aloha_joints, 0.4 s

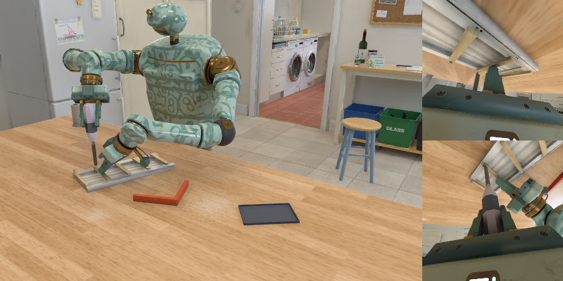R joints 113 11 -87 82 102 -80 58, 630 62 941, 40 34 -85, -64 77 1, 33. L joints 69 31 -46 80 109 -87 -20, 640 117 798, 15 -65 -74, 97 23 0, 0. Torso joints 179. Base. Camera 1323 1032 1286, -77 -55 -33, -58 81 1
[1.204, 0.541, -0.799, 1.398, 1.896, -1.512, -0.349, 0.00, 1.975, 0.189, -1.526, 1.439, 1.779, -1.404, 1.012, 0.30, 0.179, 0.000, 0.000, 0.000]

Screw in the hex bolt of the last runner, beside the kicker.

[1.203, 0.538, -0.801, 1.392, 1.893, -1.512, -0.350, 0.00, 1.970, 0.190, -1.528, 1.440, 1.773, -1.400, 1.009, 0.21, 0.178, 0.000, 0.000, 0.000]
